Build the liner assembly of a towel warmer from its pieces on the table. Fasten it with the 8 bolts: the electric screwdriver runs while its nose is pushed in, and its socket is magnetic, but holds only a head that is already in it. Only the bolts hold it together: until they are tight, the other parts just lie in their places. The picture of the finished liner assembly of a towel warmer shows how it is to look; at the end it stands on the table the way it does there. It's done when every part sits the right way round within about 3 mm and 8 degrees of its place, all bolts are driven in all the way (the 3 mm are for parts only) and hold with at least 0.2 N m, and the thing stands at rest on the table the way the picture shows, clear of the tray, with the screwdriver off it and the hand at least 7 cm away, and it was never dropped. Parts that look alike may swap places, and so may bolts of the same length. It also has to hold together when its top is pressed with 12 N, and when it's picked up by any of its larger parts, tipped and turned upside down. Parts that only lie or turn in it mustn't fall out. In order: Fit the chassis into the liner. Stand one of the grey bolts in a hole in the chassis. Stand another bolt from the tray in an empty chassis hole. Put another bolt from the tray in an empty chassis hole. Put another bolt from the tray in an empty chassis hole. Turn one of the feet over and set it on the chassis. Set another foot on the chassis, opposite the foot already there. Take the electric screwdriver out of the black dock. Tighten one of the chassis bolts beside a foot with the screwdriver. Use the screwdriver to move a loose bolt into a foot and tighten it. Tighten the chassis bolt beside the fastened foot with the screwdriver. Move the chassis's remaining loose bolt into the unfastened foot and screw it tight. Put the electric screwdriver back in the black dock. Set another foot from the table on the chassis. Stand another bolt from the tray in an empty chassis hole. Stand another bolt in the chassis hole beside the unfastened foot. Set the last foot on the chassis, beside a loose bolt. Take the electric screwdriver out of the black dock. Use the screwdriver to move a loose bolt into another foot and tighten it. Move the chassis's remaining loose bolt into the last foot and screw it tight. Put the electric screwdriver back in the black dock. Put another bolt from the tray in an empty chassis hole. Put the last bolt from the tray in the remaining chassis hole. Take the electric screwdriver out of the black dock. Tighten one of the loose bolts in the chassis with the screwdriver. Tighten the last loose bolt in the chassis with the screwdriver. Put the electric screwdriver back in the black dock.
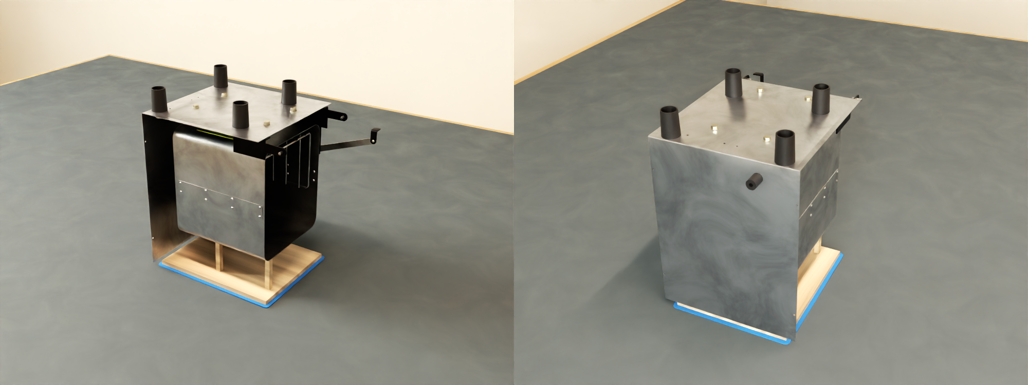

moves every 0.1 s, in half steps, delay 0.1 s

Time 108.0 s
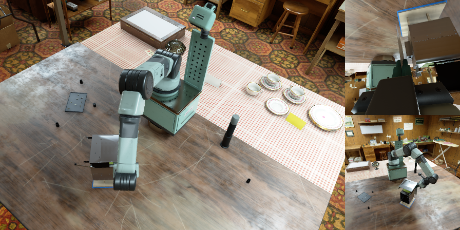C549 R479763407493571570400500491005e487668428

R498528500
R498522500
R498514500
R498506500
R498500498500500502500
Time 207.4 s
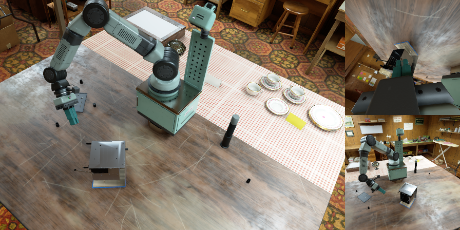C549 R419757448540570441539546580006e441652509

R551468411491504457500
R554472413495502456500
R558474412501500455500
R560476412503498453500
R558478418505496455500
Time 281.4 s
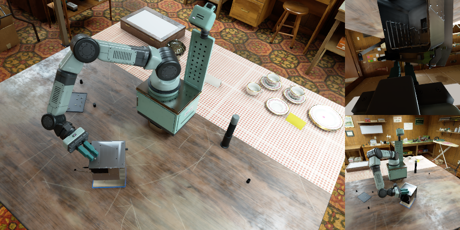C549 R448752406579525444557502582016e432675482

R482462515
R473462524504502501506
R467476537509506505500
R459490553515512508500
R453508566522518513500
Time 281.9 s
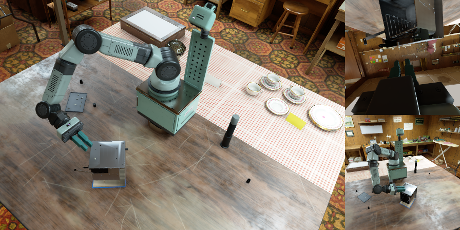C549 R441744413577529443560500580022e434668486

R451518576524522515500
R450522582526524514500
R446526587528526514500e518462542
R449528589528528514500
R449532593528528512500
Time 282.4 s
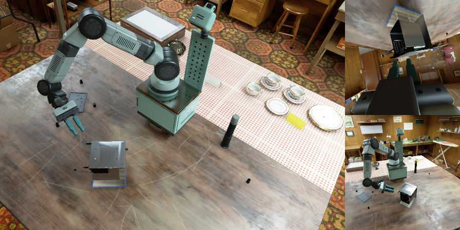C549 R427749434557553438577492564022e439657496

R452536594530528510500
R457538593532528509500
R460538595532528509500
R462540595531528507500
R462542595531530507500
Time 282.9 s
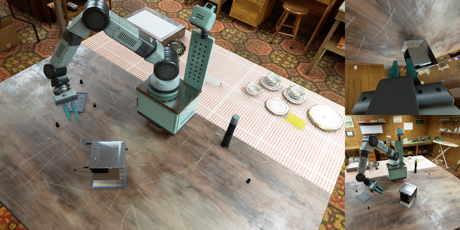C549 R414759460535574443592485537022e442651503

R464544596531530507500
R468544594529530508500
R470548596529530506500
R472548593529528504500
R470550598531530505500
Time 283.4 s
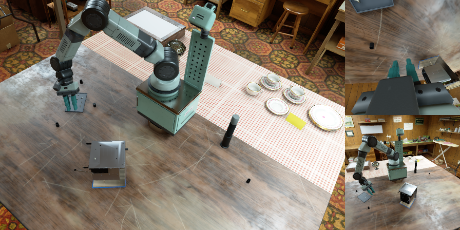C549 R404772486516590459599485505022e442651505

R474552597531530505500
R480552592529528504500
R482554594531528501500
R485550587529526502500
R488546581527524504500
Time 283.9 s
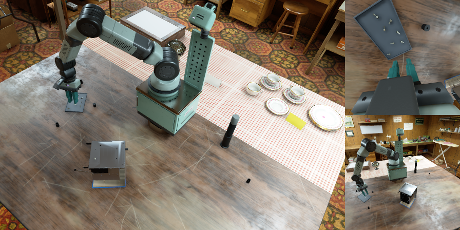C549 R398786512505598483597491475022e437659504

R490542568523522505500
R491532550517516504500
R494522537512510502500
R495512521506506501500
R500506510504504501500
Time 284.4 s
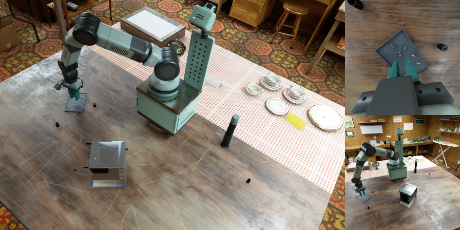C549 R395795527500600499591499460022e432667502

hold
R500500500500500500500
hold
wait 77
R500502500500500500489
R500508500
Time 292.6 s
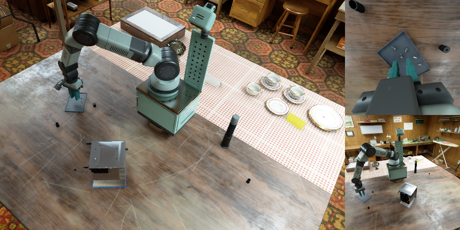C549 R395795528500600500591500459022e432668502

R498516500
R498520500500498500500
R500522500
R500516500
R500510500
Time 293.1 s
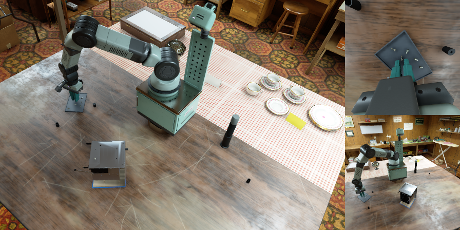C549 R395799528500600500591500459011e430671503

R500506500
hold
hold
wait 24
R500500498
R500500498502500500500
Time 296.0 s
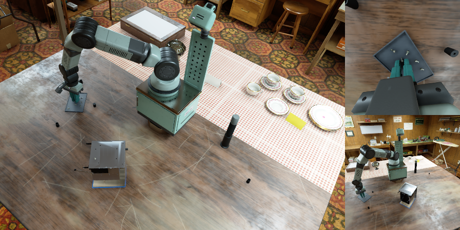C549 R395801528500600500591500459011e430672503

R500500498
hold
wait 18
R500500500500500500489
hold
hold
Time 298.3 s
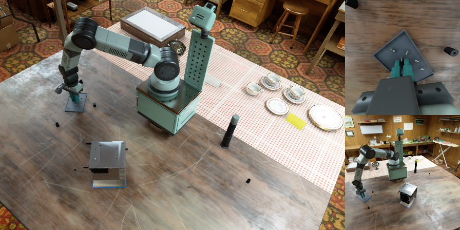C549 R395801527500600501591500459011e430673502

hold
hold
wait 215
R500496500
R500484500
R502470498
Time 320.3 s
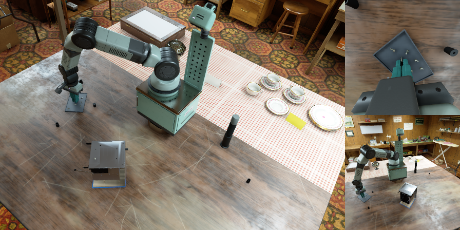C549 R395800527500600501591500459006e430672502

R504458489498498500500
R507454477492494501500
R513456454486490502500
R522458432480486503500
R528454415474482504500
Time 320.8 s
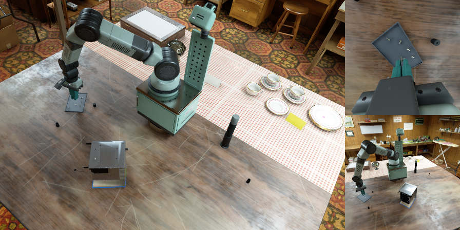C549 R397789520499600494594499465007e435662502

R528452407470480504500
R530452404471480506500
R534452402469480507500
R536456404468478505500
R541458407470478502500e523476531
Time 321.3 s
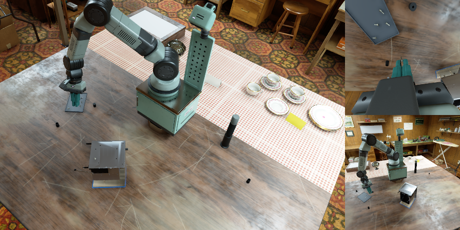C549 R406776495497594467599497483006e444649509

R545456408470478501500
R547458412472478500500
R553458409469476499500
R556460413469476499500
R558462414469476497500
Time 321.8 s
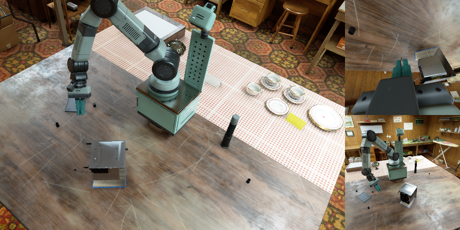C549 R420764470507582443600496506006e449643514

R560464416469474495500
R560464418469474497500
R562464418469476497500
R565466421471476492500e484518504
R571468421470474490500
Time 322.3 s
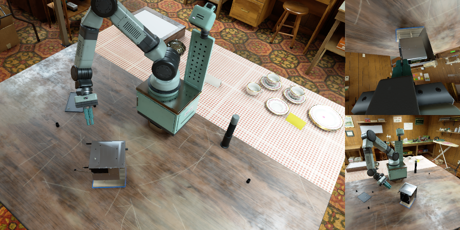C549 R437754447526563426595497530006e449644515

R575470424472474490500
R580472425472472488500
R580474429474472486500
R573478436476474485500
R565484446478478487500
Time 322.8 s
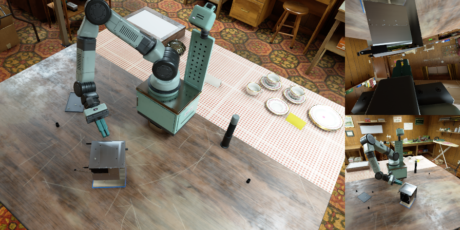C549 R458747428551539423584497554006e442651511

R550494458480484491500
R534510471487490494500
R518522483493494495500
R505520493
R502512498
